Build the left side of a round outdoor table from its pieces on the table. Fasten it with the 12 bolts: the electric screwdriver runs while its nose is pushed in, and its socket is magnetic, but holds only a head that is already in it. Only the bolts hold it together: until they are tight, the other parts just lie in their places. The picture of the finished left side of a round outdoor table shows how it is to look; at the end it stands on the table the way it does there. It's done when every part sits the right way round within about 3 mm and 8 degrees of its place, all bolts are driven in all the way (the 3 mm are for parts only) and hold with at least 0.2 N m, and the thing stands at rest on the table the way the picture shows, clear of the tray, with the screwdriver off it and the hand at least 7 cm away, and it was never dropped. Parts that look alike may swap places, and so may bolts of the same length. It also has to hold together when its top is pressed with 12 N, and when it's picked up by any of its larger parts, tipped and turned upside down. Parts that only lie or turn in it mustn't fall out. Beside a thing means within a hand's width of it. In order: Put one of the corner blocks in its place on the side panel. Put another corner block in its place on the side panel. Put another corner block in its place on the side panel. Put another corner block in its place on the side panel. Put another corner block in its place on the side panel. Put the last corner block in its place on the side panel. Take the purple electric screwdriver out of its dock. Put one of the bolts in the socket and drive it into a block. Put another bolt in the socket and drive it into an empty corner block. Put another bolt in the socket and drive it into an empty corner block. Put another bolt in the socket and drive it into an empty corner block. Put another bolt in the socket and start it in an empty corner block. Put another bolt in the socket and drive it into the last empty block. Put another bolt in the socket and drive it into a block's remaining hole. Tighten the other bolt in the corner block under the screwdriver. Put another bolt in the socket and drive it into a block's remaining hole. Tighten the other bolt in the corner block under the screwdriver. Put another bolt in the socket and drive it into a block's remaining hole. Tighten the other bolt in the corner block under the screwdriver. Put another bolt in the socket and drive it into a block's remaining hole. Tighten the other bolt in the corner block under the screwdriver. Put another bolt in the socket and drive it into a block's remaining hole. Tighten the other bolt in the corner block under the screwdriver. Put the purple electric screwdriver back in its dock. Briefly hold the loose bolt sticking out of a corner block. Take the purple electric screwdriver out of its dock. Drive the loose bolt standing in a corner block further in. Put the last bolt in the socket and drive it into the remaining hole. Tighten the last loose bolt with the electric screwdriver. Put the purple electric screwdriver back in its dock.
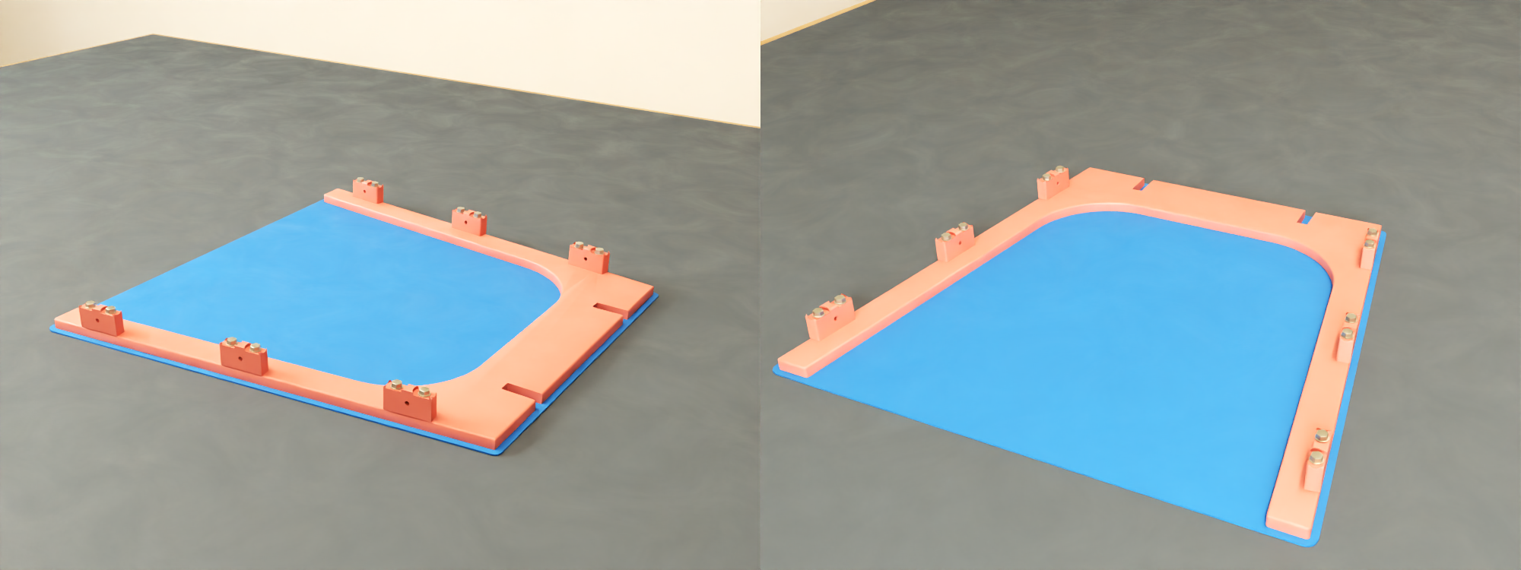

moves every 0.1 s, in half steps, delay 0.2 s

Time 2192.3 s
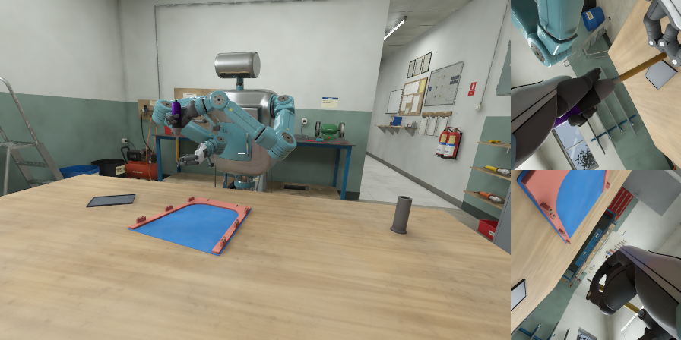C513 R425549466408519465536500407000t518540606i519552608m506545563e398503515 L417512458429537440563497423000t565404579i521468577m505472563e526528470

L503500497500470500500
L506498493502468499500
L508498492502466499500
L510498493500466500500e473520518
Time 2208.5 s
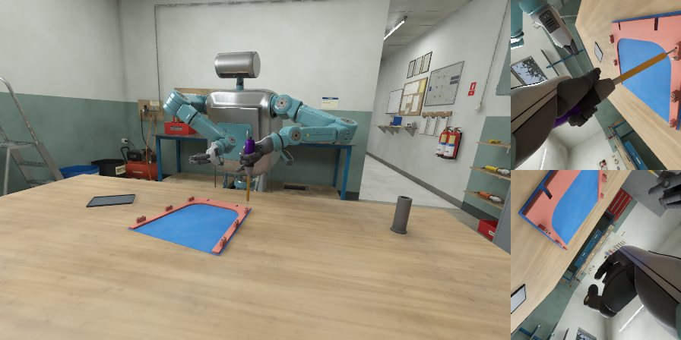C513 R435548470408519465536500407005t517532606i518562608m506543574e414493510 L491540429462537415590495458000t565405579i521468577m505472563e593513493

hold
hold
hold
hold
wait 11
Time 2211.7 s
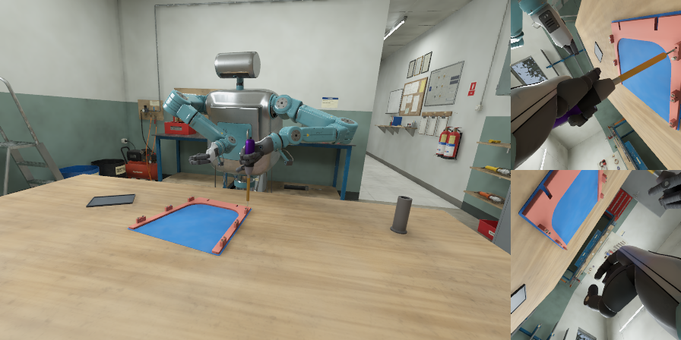C513 R435548470408519465536500407005t517532606i518562608m506543574e414493510 L491540429462537415590495458000t565405579i521468577m505472563e593514493

L498502501
hold
L500500500
L500502500
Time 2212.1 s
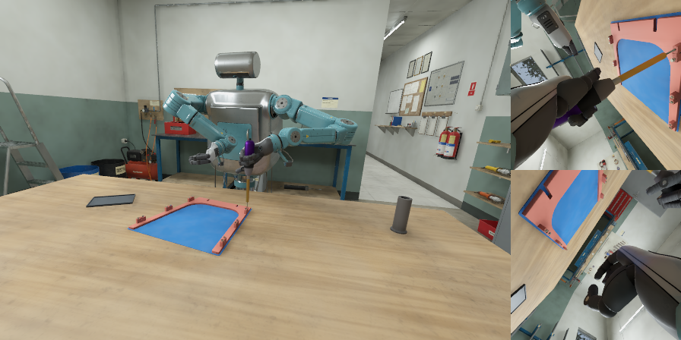C513 R435548470408519465536500407005t517532606i518562608m506543574e414493510 L491541429462537415590495458000t565405579i521468577m505472563e592514493

hold
hold
hold
L498500501
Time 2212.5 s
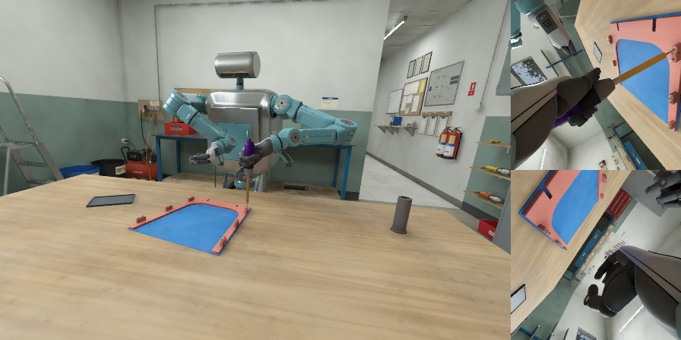C513 R435548470408519465536500407005t517532606i518562608m506543574e414493510 L491542429462537415590495458000t565405579i521468577m505472563e592514493

L498502501
L501502502
L503504501
L503506501
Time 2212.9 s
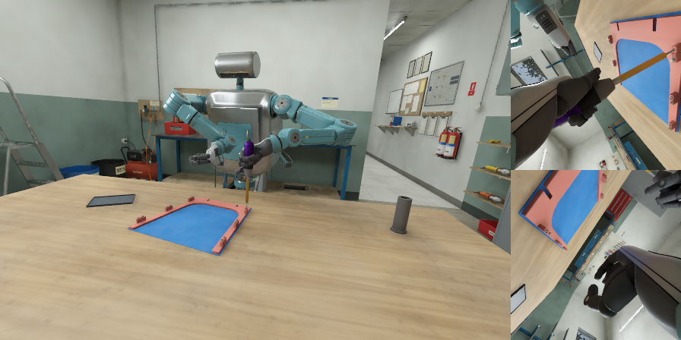C513 R435548470408519465536500407005t517532606i518562608m506543574e414493510 L490542429462537415590495458000t565405579i521468577m505472563e592515493

L500508500
L500506500
L500504500
L502502499
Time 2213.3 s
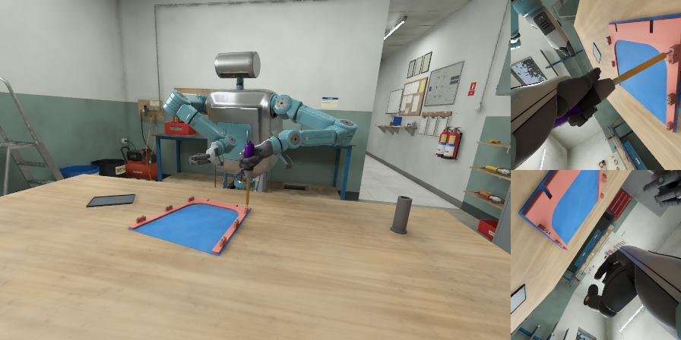C513 R435548470408519465536500407005t517532606i518562608m506543574e414493510 L491544429462537415590495458000t565405579i521468577m505472563e592515493

L500502500
L500502500
hold
L501502502
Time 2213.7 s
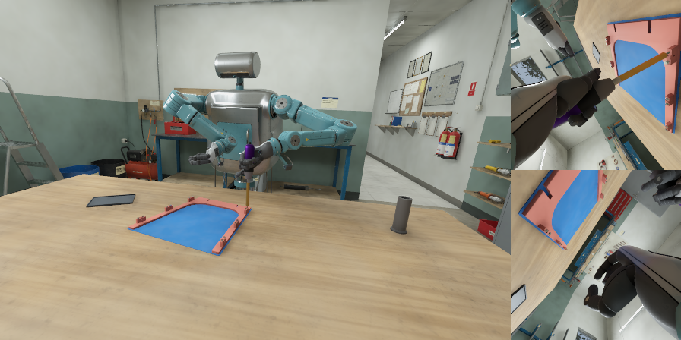C513 R435548470408519465536500407005t517532606i518562608m506543574e414493510 L491545429462537415590495458000t565405579i521468577m505472563e592516493

hold
hold
L500502500
hold
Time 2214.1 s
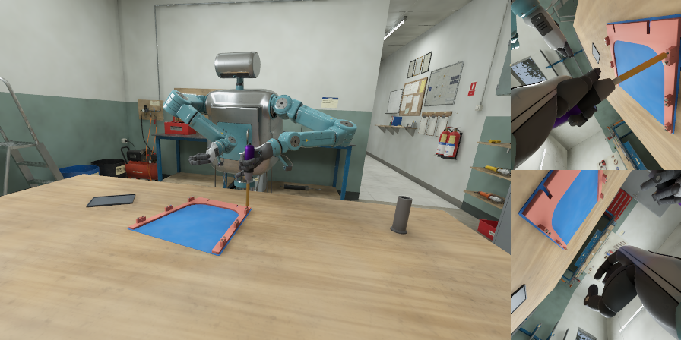C513 R435548470408519465536500407005t517532606i518562608m506543574e414493510 L491545429462537415590495458000t565405579i521468577m505472563e592516494

L500498500
hold
hold
hold
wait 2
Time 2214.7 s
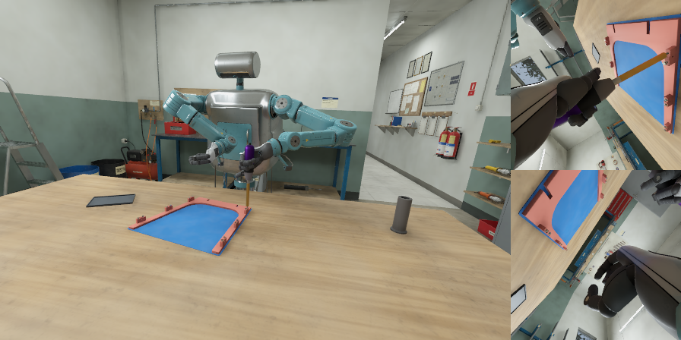C513 R435548470408519465536500407005t517532606i518562608m506543574e414493510 L491545429462537415590495458000t565405579i521468577m505472563e592516493

hold
hold
hold
L500502500
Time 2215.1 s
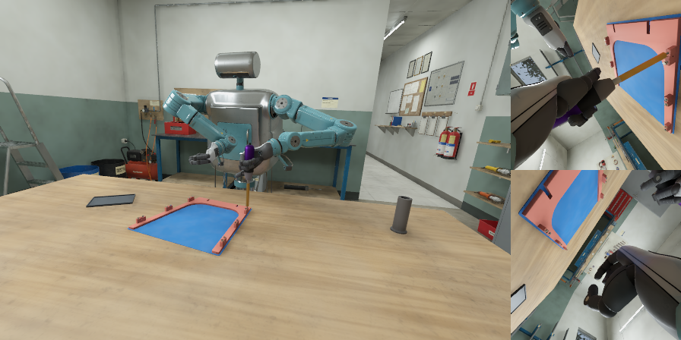C513 R435548470408519465536500407005t517532606i518562608m506543574e414493510 L491545429462537415590495458000t565405579i521468577m505472563e592516493

L500508500
L500512500
L500514500
hold
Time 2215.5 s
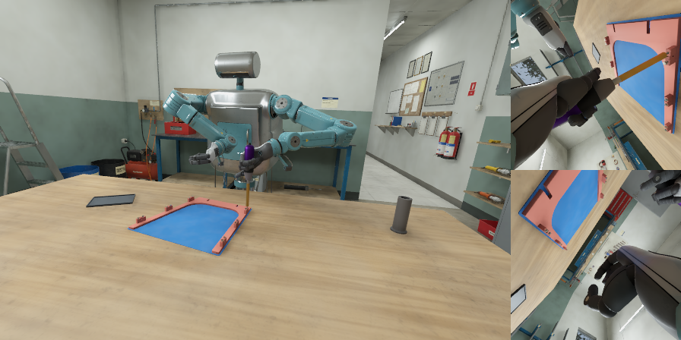C513 R435548471408519465536500407005t517532606i518562608m506543574e414493510 L491545429462537415590495458000t565405579i521469577m505472563e592516493

L502508499500500500500
L502508499
L502510499
L500510500
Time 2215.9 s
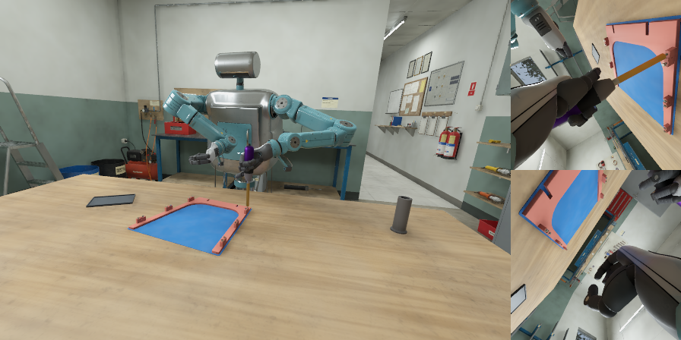C513 R435548471408519465536500407005t517532606i518562608m506543574e414493510 L491546429462537415590495457000t565405579i521469577m505472563e592516493

hold
L499510498
hold
hold
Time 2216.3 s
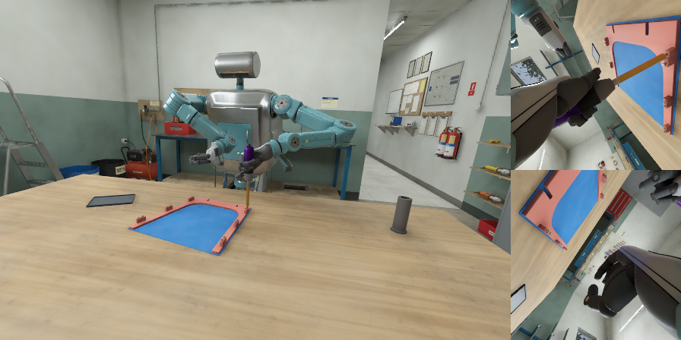C513 R435548471408519465536500407005t517532606i518562608m506543574e414493510 L491546429462537415590495457000t565405579i521469577m505472563e592516493

L502510499
L504512498
hold
L504510498
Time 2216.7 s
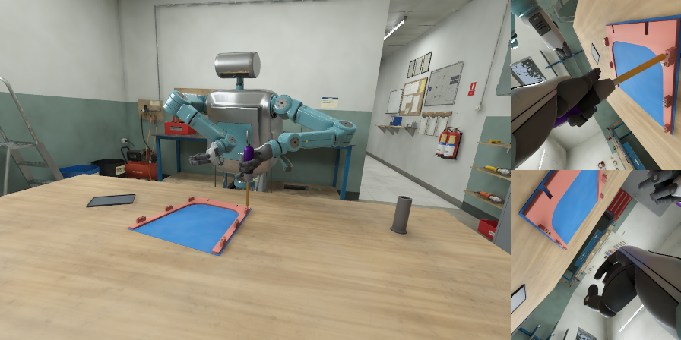C513 R435548471408519465536500407005t517532606i518562608m506543574e414493510 L491546429462537415590495457000t565405579i521469577m505472563e592516493

hold
L503512501
hold
L501510502
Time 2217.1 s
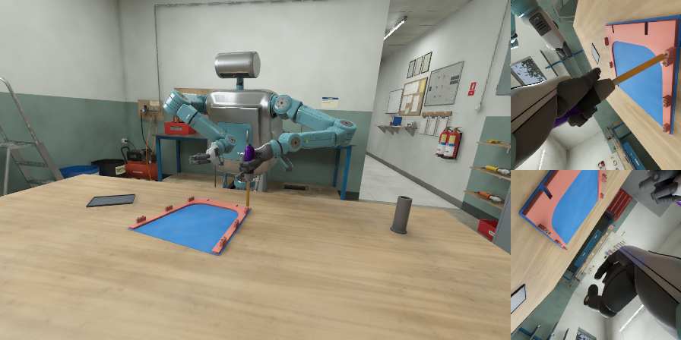C513 R435548471408519465536500407005t517532606i518562608m506543574e414493510 L491546429462537415590495457000t565405579i521469577m505472563e592515493

L500510500
L498512501
hold
L499510498
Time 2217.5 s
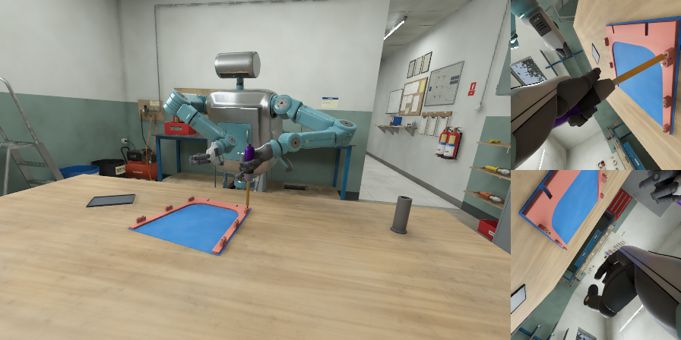C513 R435548471408519465536500407005t517532606i518562608m506543574e414493510 L491546429462537415590495457000t565405579i521469577m505472563e592516493

L499508498i501500492
L498510501
hold
hold
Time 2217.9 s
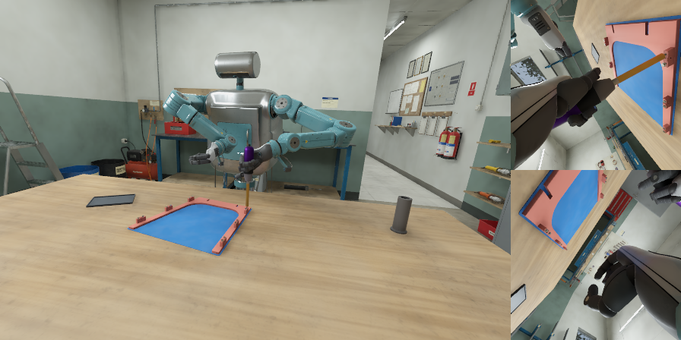C513 R435548471408519465536500407005t517532606i518562608m506543574e414493510 L490546429462537415591495458000t565404579i521469576m505473563e591517493

hold
hold
Le502466486
hold
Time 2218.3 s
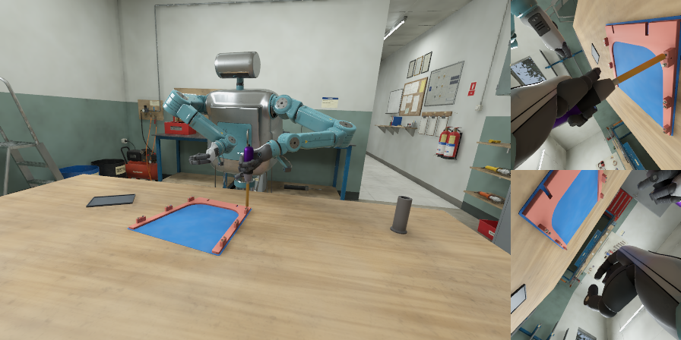C513 R435548471408519465536500407005t517532606i518562608m506543574e414493510 L490547429462537415590495457000t565404579i521469576m505473563e591517493

hold
L502512499
hold
hold
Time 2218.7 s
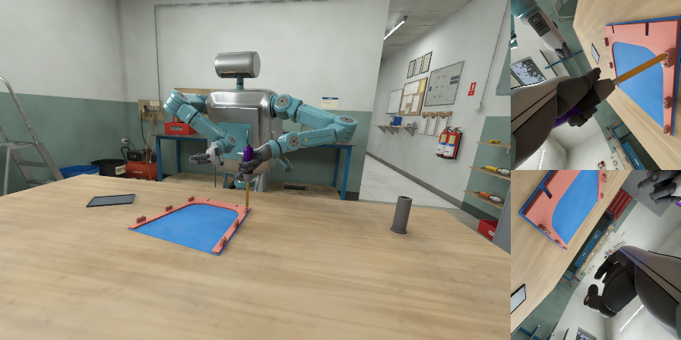C513 R435548471408519465536500407005t517532606i518562608m506543574e414493510 L490547429462537415590495457000t565405579i521469576m505473563e592512491

hold
hold
L502512499
hold
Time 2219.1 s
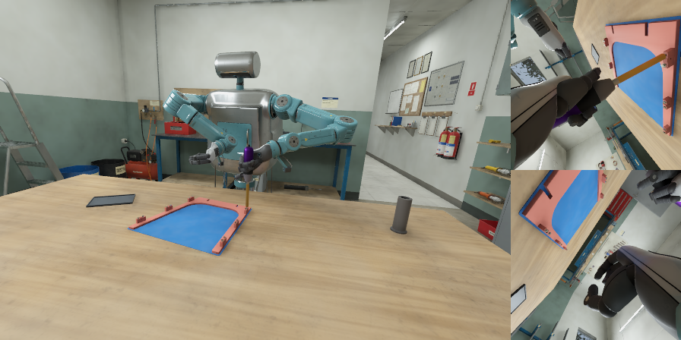C513 R435548471408519465536500407005t517532606i518562608m506543574e414493510 L490547429462537415590495457000t565405579i521469576m505473563e592512491

hold
hold
hold
hold
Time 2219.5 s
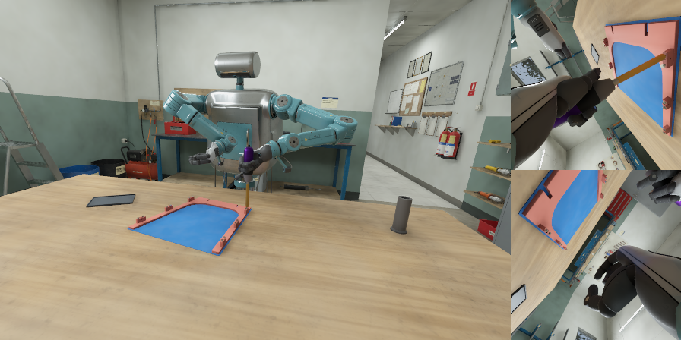C513 R435548471408519465536500407005t517532606i518562608m506543574e414493510 L490547429462537415590495457000t565405579i521469576m505473563e592512491

hold
hold
L501512497
hold
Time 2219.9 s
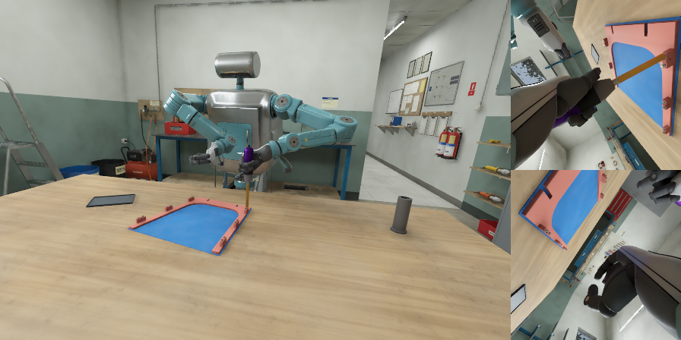C513 R435548471408519465536500407005t517532606i518562608m506543574e414493510 L490547429462537415590495457000t565405579i521469576m505473563e592512491

L502510499
hold
hold
hold
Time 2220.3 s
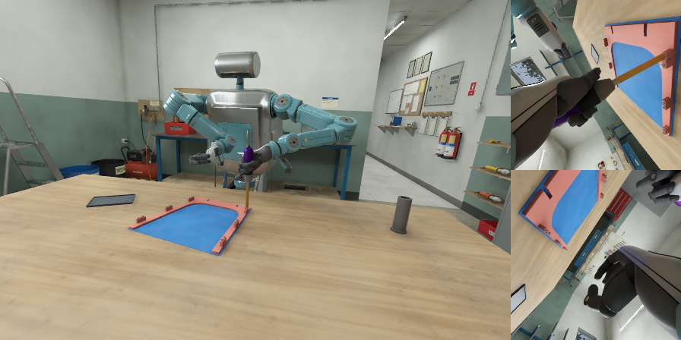C513 R435548471408519465536500407005t517532606i518562608m506543574e414493510 L490547429462537415590495457000t565405579i521469576m505473563e592512491

L501512497
hold
L502510499
hold
